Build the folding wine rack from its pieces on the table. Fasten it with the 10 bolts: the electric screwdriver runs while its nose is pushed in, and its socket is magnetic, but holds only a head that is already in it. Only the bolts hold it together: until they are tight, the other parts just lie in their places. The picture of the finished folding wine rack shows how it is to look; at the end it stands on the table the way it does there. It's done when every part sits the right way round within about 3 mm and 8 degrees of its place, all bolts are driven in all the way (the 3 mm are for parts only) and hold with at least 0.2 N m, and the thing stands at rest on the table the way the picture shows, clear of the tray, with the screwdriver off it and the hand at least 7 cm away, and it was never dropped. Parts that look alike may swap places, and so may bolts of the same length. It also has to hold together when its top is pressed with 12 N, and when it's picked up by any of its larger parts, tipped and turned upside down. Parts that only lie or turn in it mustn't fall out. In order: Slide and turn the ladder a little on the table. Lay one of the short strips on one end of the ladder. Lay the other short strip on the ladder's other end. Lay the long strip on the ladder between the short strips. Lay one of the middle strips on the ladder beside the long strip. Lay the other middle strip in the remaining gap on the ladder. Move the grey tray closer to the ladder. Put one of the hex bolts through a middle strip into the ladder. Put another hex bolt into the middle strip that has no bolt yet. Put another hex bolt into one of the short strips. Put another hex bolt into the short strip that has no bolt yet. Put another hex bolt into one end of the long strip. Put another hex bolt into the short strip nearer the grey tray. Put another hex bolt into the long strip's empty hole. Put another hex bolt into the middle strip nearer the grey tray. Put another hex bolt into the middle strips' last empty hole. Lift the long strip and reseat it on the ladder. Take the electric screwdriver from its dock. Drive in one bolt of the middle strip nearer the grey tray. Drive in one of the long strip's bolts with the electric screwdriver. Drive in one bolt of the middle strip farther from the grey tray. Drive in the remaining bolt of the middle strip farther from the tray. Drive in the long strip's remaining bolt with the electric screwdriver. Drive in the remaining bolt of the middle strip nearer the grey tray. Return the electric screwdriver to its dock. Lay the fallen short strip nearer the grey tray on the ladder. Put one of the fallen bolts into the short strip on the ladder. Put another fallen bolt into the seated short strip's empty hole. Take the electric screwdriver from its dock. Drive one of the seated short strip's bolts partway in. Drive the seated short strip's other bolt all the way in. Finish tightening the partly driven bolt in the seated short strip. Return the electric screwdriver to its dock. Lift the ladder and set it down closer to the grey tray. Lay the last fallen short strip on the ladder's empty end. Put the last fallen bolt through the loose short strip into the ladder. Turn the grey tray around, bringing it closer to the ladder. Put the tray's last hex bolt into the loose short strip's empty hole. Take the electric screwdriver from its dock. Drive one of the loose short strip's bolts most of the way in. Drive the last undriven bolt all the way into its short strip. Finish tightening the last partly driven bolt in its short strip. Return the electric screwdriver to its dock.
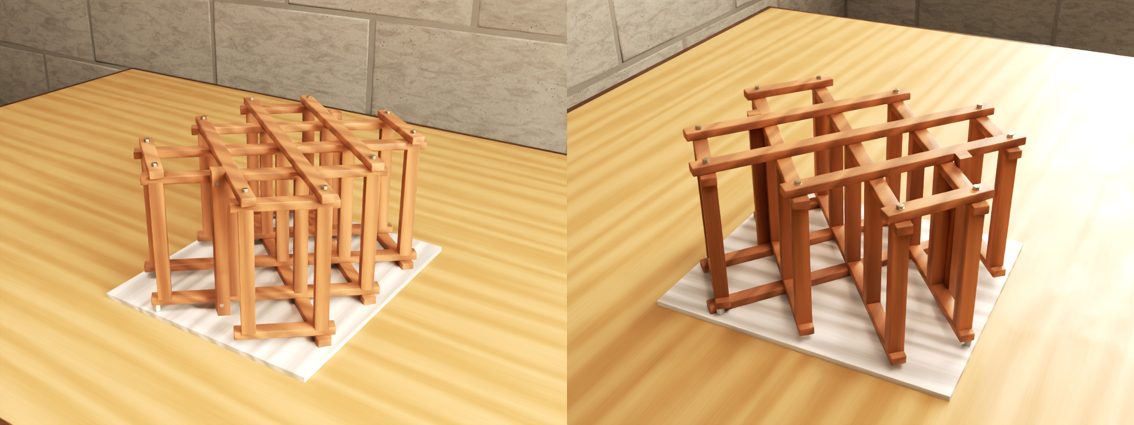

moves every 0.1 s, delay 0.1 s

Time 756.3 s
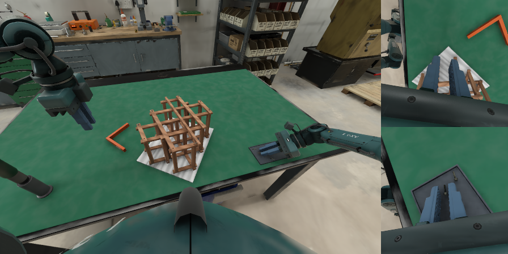C545 R579633340423564508509499600014e617556275 L426569322502600502484499599016e374512267 E500545

R500502500
R500503500
R500500500
hold
hold
hold
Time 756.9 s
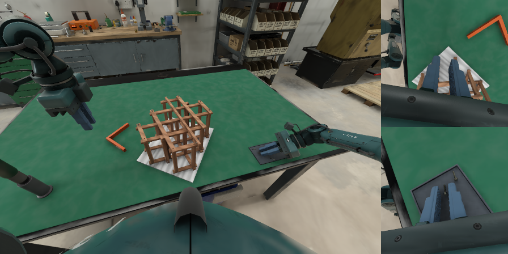C545 R579633340423564508509499600014e617556275 L426569322502600502484499599016e374512267 E500545

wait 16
R500500500500499500486
hold
hold
hold
hold
hold
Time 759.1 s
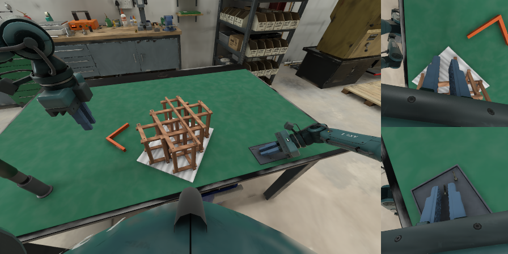C545 R579633340423564507508499600013e617556276 L426569322502600502484499599016e374512267 E500545

hold
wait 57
R500497500
R499493500
R496486500
R490481500501500498500
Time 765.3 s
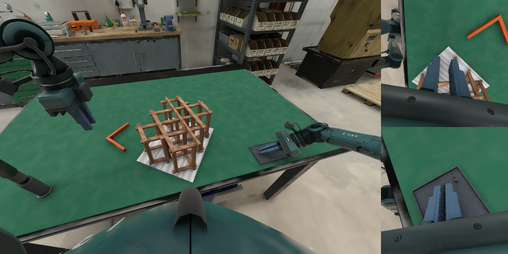C545 R579632340423564507508499600006e617555275 L426569322502600502484499599016e374512267 E500545

R481478501505499490500
R473477501509497483500
R466475502510496479500
R463475503510496478500
R462475503509495478500e491467516
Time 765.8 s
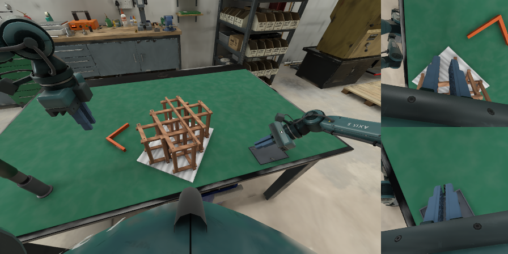C545 R570622341435575511505489599006e622544272 L426569322502600502484499599016e374512267 E500545

R462476502508495478500 Le500500500
R462475502507495478500e476464529
R464476501506495477500
R463472503506494477500
R463476501505494477500
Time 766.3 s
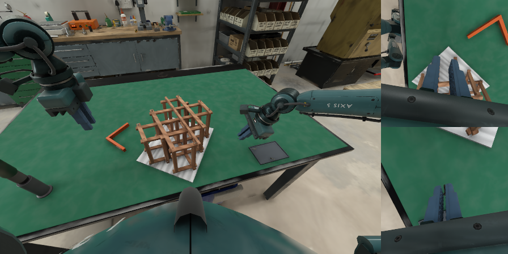C545 R550609342468593520488476596006e612526284 L426569322502600501483499599016e374512267 E500545

R463475502504494477500
R463474501503494477500
R462473502502494477500
R463473502501494477500e430476518
R463473502500494476500
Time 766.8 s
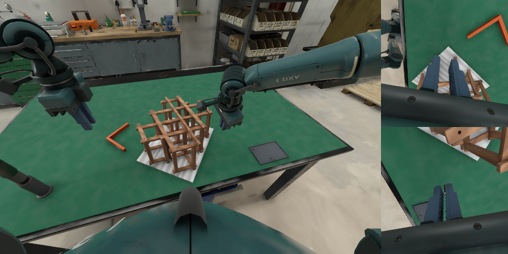C545 R529593344511596525465480591006e583511300 L426569322501600502483499599016e374512267 E500545

R465474502500494477500
R468479501499495479500
R474486500499497484500
R484498500500498491500
R492507500500499497500
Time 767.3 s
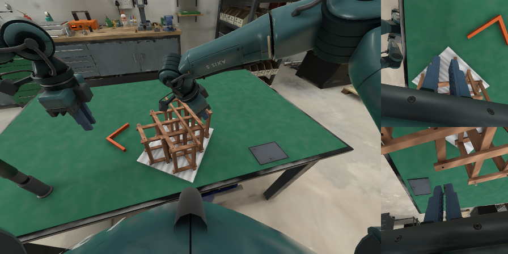C545 R512581345544586527452497588006e550506304 L426570322501600501483499599016e374512267 E500545

R498512500
R500512500
R500509500
R500505500
hold
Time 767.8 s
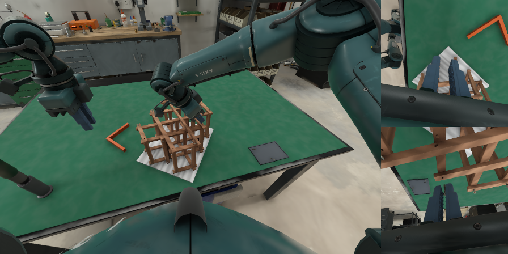C545 R510585345546584527452499587006e546509305 L426569322502600502484499599016e374512267 E500545

hold
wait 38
R500501500
R500503500
R500505499
R500506499
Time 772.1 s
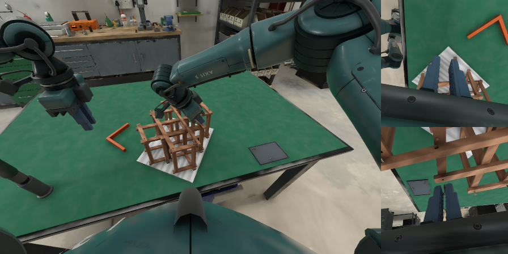C545 R510586345546585527451499587006e546509305 L426569322502600502484499599016e374512267 E500545

R501505500
R501504500
hold
R500502500
R500502500
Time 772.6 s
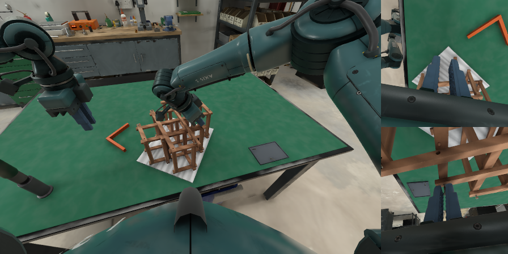C545 R510589345546585527451499587006e546510305 L426569322502600502484499599016e374512267 E500545

R500502500
R500503500
R500503500
R500502500
R500502500
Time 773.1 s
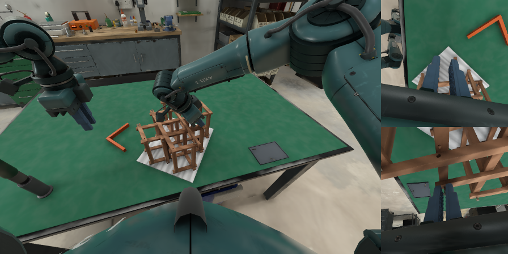C545 R510590344546585527451499587006e545511306 L426569322502600502484499599016e374512267 E500545

hold
R500502500
R500502500
R500502500
R500502500
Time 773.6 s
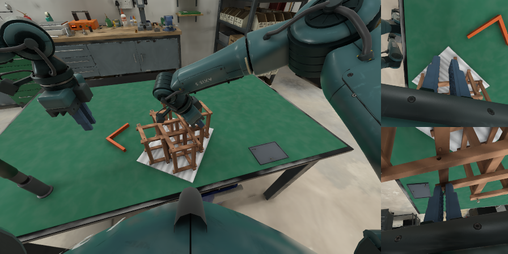C545 R510591344546585527451499587006e545512306 L426569322502600502484499599016e374512267 E500545

R500502500
hold
hold
hold
hold
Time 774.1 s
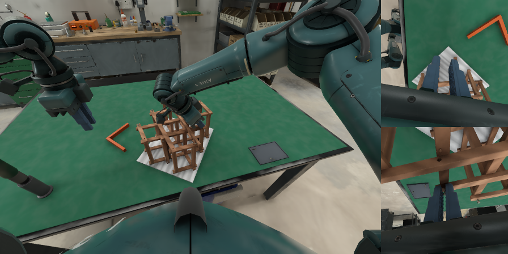C545 R510591345546584527452499587006e545512306 L426569322502600502484499599016e374512267 E500545

hold
hold
R500501500500500500514
R500501500500500500510
hold
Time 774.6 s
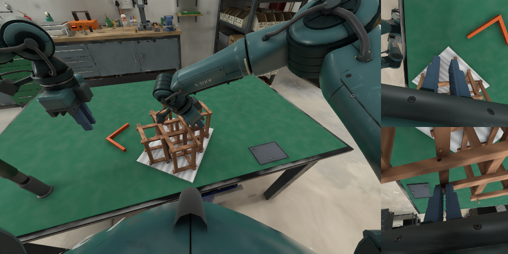C545 R510591344547584527452499587006e545512306 L426569322502600502484499599016e374512267 E500545

hold
hold
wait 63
R499498500
R498496499
R499494498
